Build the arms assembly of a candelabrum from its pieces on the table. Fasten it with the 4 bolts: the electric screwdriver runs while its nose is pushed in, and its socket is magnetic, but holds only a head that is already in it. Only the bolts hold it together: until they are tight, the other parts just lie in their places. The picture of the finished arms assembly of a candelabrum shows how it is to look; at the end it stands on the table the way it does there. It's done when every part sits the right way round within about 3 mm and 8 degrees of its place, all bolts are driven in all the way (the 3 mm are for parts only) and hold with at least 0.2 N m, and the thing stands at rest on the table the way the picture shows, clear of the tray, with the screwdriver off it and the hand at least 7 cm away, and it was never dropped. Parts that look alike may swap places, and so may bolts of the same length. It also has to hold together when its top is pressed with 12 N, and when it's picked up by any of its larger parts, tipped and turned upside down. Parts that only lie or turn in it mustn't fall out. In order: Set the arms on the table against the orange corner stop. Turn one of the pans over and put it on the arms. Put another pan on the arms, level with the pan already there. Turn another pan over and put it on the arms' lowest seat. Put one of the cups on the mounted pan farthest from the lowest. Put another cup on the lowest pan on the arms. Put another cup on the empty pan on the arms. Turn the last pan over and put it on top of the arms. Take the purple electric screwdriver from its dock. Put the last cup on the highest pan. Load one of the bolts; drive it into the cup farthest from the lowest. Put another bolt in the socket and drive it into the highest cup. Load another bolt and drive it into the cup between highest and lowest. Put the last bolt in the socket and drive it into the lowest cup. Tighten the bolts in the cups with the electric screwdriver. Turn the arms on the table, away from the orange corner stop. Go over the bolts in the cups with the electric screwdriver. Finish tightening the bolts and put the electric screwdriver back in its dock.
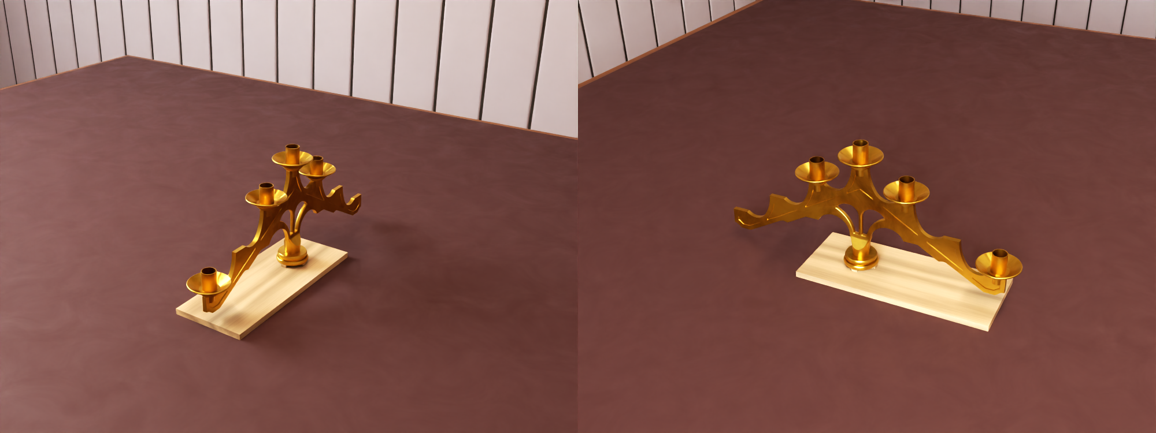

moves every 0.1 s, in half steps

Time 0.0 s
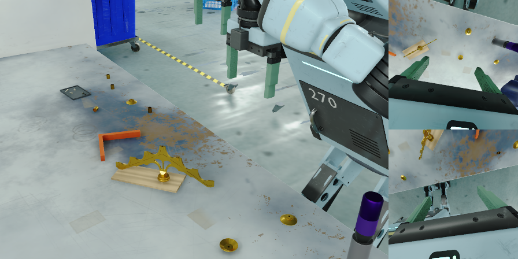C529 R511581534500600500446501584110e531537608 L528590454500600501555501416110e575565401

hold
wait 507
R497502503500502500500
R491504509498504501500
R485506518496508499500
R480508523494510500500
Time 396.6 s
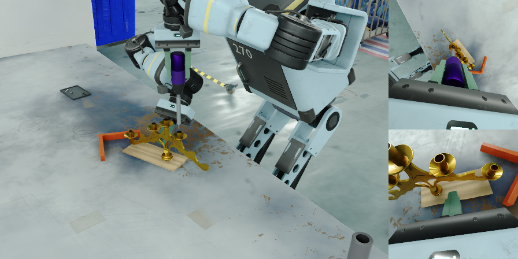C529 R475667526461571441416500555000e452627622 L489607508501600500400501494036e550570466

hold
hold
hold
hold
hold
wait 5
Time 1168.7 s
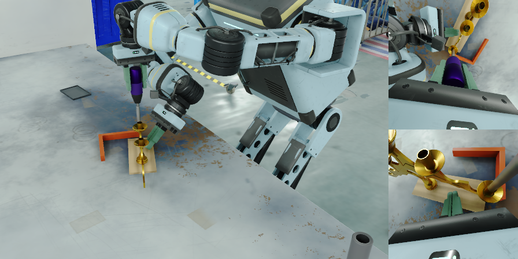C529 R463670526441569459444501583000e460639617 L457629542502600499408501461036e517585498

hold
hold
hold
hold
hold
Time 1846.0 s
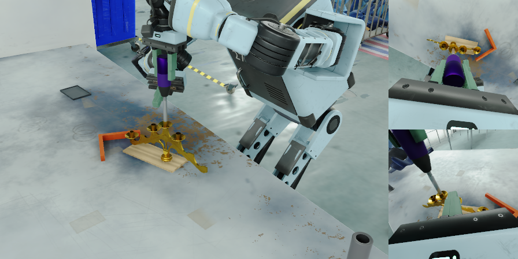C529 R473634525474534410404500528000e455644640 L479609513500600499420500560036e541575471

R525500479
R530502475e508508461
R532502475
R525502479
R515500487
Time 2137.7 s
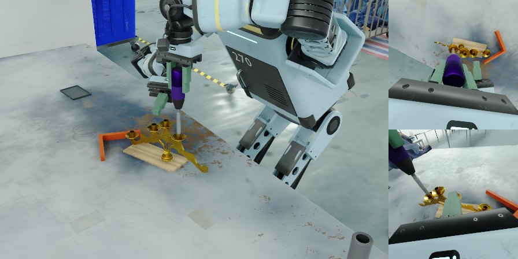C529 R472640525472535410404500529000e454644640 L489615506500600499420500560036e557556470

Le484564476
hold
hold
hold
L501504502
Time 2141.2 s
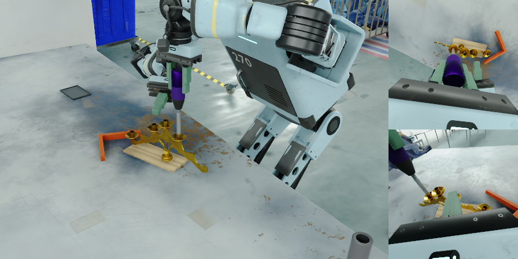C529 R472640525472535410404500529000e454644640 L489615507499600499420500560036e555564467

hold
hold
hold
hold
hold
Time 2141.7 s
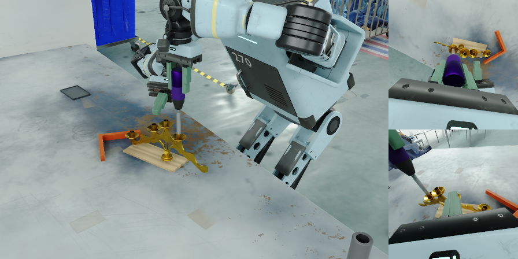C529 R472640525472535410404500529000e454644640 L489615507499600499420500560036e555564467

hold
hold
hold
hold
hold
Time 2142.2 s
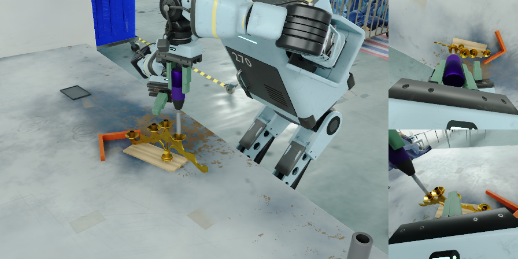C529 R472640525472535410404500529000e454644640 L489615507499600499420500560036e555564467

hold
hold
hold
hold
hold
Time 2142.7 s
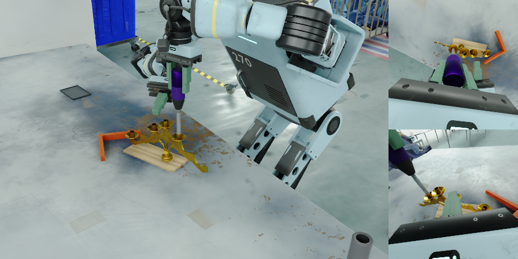C529 R472640525472535410404500529000e454644640 L489615507499600499420500560036e555564467

hold
hold
hold
hold
hold
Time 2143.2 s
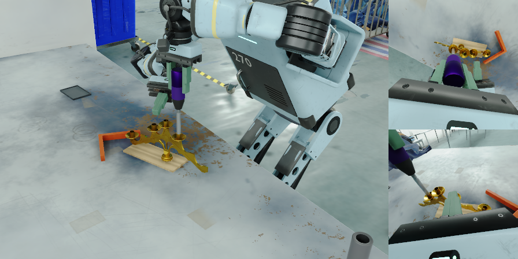C529 R472640525472535410404500529000e454644640 L489615507499600499420500560036e555564467

hold
L500500500
L500502500
L500510500
L500516500
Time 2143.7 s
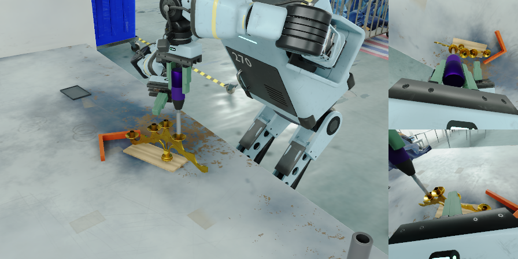C529 R472640525472535410404500529000e454644640 L489615507499600499420500560036e555564466

hold
L500506500
L500498500
L500492500
hold
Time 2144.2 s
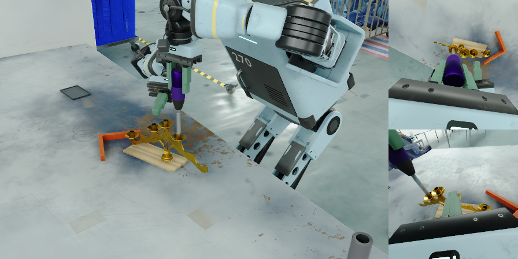C529 R472640525472535410404500529000e454644640 L489615507499600499420500560036e555564466

L500498500
hold
hold
Le480568484
hold
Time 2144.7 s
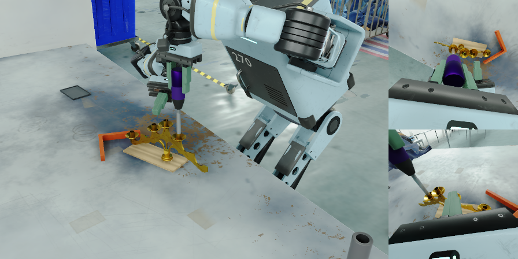C529 R472640525472534410404500529000e454644640 L489615507499600499420500560036e553570465

hold
hold
hold
hold
hold
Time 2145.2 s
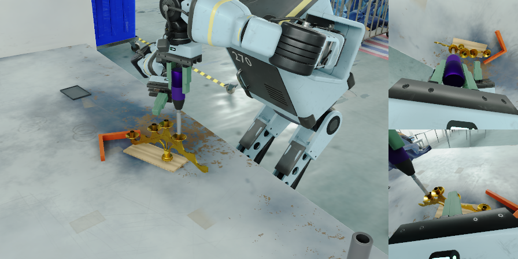C529 R472640525472535410404500529000e454643641 L489615506500600499420500560036e553573464

hold
hold
hold
hold
hold
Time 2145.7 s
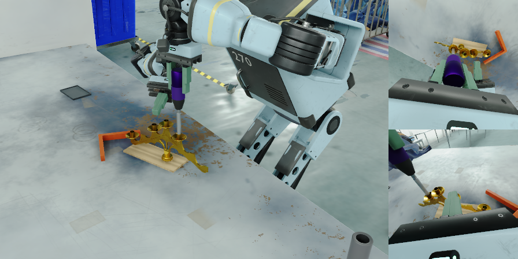C529 R472640525472535410404500529000e454643641 L489615506500600499420500560036e553573464

hold
hold
hold
hold
hold
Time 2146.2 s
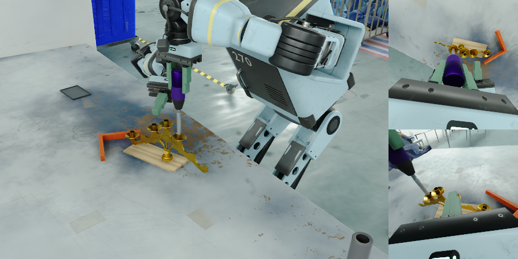C529 R472640525472535410404500529000e454643641 L489615506500600499420500560036e553573464

hold
hold
hold
hold
hold
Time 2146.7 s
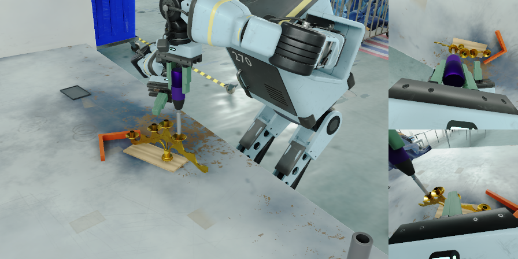C529 R472640525472535410404500529000e454643641 L489615506500600499420500560036e553573464

hold
hold
hold
hold
hold
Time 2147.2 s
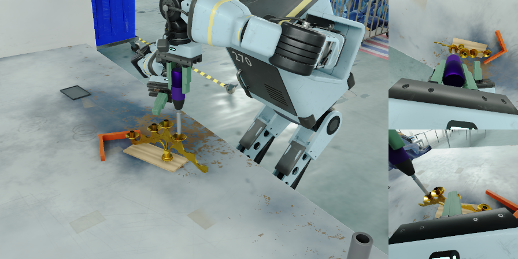C529 R472640525472535410404500529000e454643641 L489615506500600499420500560036e553573464

hold
hold
hold
hold
hold
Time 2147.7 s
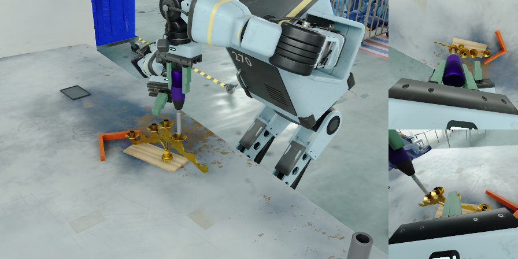C529 R472640525472535410404500529000e454643641 L489615506500600499420500560036e553573464

hold
hold
hold
hold
hold
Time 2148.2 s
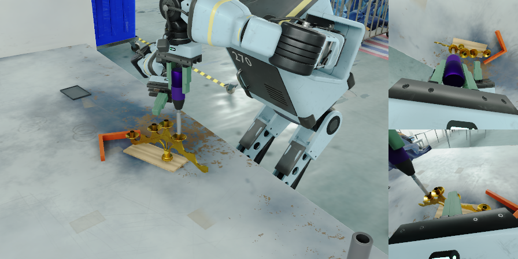C529 R472640525472535410404500529000e454643641 L489615506500600499420500560036e553573464

hold
hold
hold
hold
hold
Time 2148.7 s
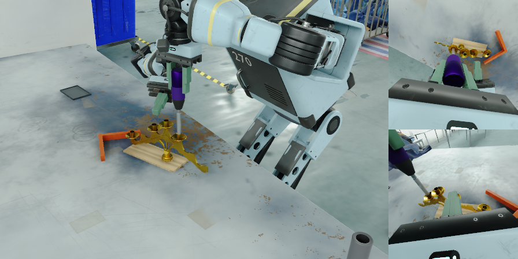C529 R472640525472535410404500529000e454643641 L489615506500600499420500560036e553573464

hold
hold
hold
hold
hold
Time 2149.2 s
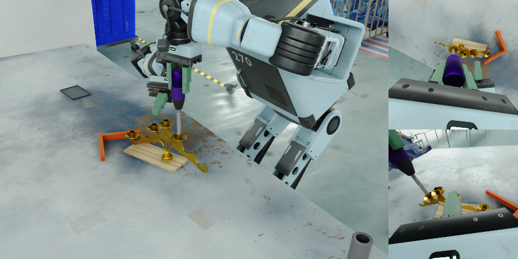C529 R472640525472535410404500529000e454643641 L489615506500600499420500560036e553573464

hold
hold
hold
hold
hold
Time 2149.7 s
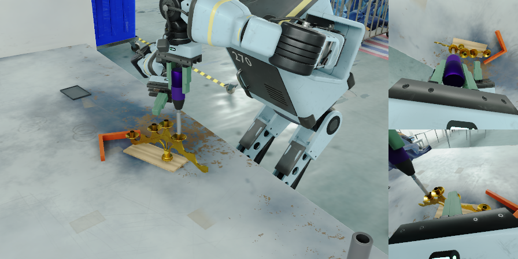C529 R472640525472535410404500529000e454643641 L489615506500600499420500560036e553573464

hold
hold
hold
hold
hold
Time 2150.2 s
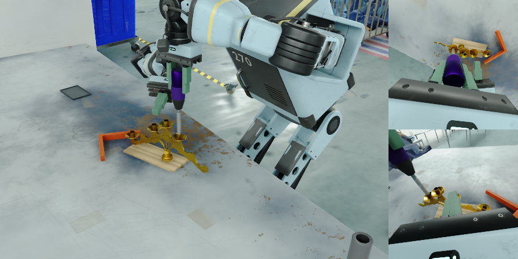C529 R472640525472535410404500529000e454643641 L489615506500600499420500560036e553573464

hold
hold
hold
hold
hold
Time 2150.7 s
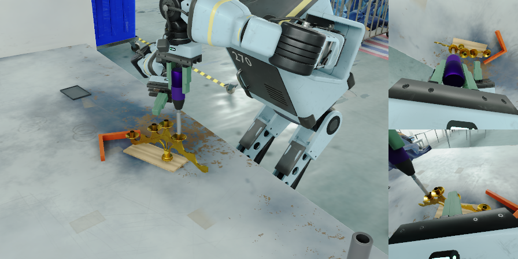C529 R472640525472535410404500529000e454643641 L489615506500600499420500560036e553573464

hold
hold
hold
hold
hold
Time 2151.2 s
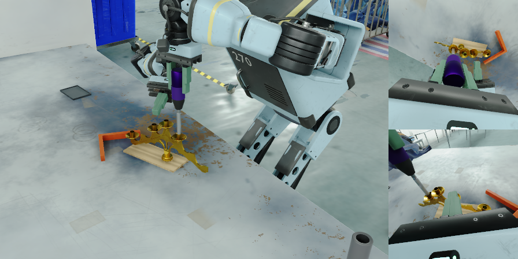C529 R472640525472535410404500529000e454643641 L489615506500600499420500560036e553573464

hold
hold
hold
hold
hold
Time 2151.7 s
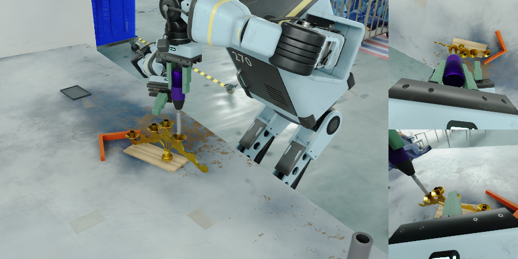C529 R472640525472535410404500529000e454643641 L489615507500600499420500560036e553573464

hold
hold
hold
hold
hold
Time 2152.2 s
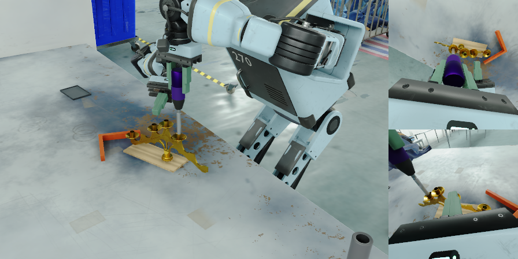C529 R472640525472535410404500529000e454643641 L489615507500600499420500560036e553573464

hold
hold
hold
hold
hold
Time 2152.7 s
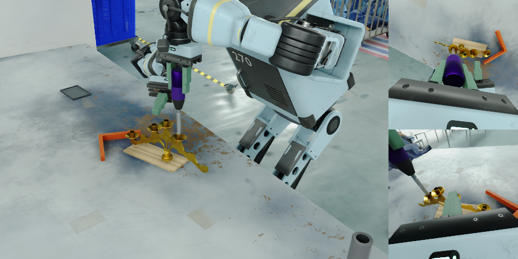C529 R472640525472535410404500529000e454643641 L489615506500600499420500560036e553573464

hold
hold
L500500500
L500506500
L500516500
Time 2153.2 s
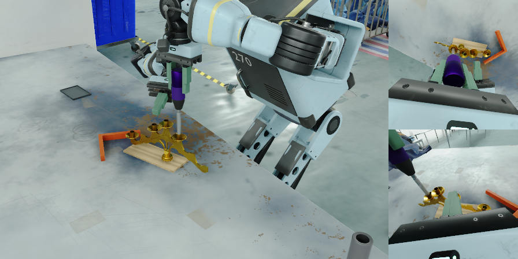C529 R472640525472535410404500529000e454643641 L489615507500600499420500560036e553573464

L500514500
L500500500
L498496501
L498500501
L500502500
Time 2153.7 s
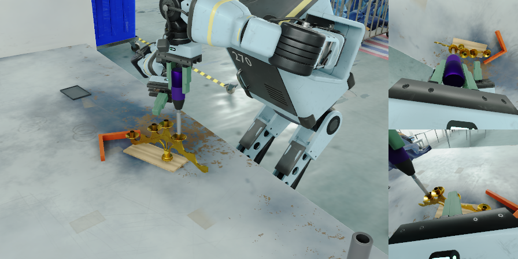C529 R472640525472535410404500529000e454644641 L489615507500600499420501560036e552573464

hold
hold
Le486544496
hold
hold
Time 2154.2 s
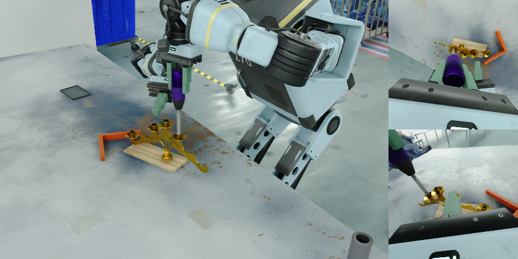C529 R472640525472535410404500529000e454644641 L489615507500600499420500560036e551578464

hold
hold
hold
hold
hold
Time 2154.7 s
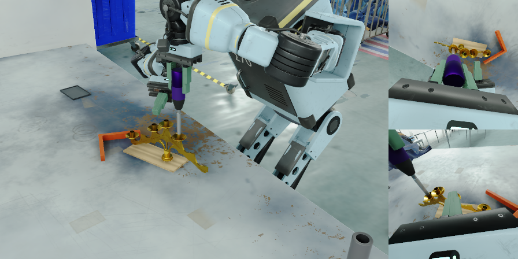C529 R472640525472534410404500529000e454644640 L489615507500600499420500560036e551578464

hold
hold
hold
hold
hold
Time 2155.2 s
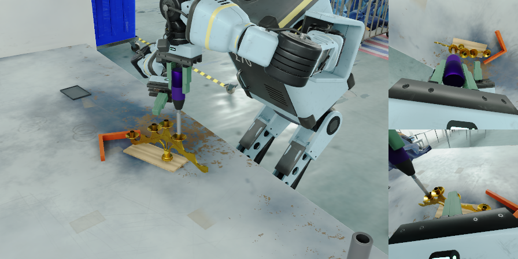C529 R472640525472535410404500529000e454644640 L489615507500600499420500560036e551578464

hold
hold
hold
hold
hold
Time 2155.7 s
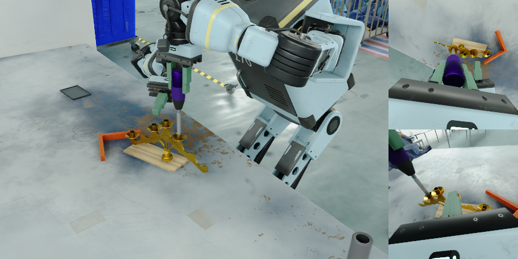C529 R472640525472535410404500529000e454644640 L489615507500600499420500560036e551578464

hold
hold
hold
hold
hold
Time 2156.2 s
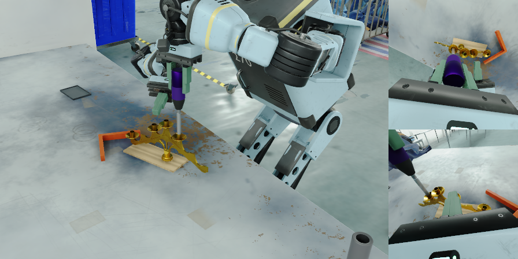C529 R472640525472535410404500529000e454644640 L489615507500600499420500560036e551578464

hold
hold
hold
hold
hold
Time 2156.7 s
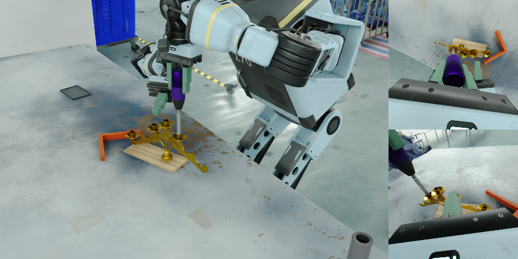C529 R472640525472535410404500529000e454644640 L489615507500600499420500560036e551578464

hold
hold
hold
hold
hold
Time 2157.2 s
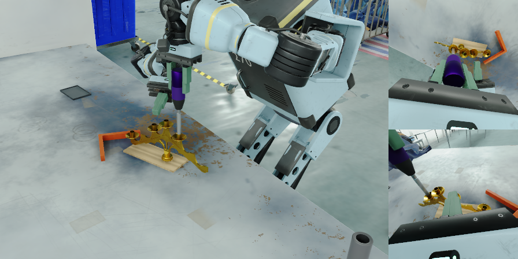C529 R472640525472535410404500529000e454644640 L489615507500600499420500560036e551578464

hold
hold
hold
hold
hold
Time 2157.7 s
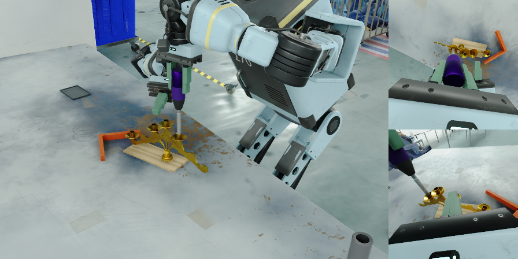C529 R472640525472535410404500529000e454644640 L489615507500600499420500560036e551578464

hold
hold
hold
hold
hold
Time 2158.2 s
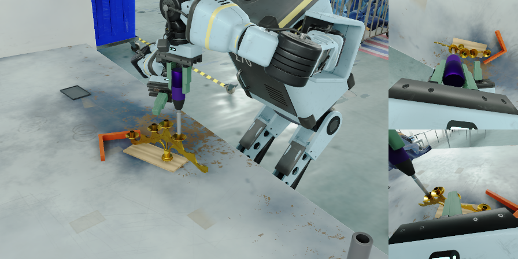C529 R472640525472535410404500529000e454644640 L489615507500600499420500560036e551578464

hold
hold
hold
hold
hold
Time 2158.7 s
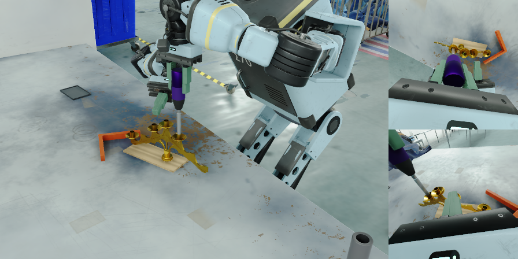C529 R472640525472535410404500529000e454644640 L489615507500600499420500560036e551578464

hold
hold
hold
hold
hold
